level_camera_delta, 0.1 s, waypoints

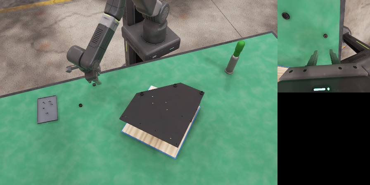R -206 978 784, 22 95 22, -22 -17 96, 40. Camera 1057, 0 81 58, 100 0 0

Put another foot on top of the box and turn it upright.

R464532518482497493500
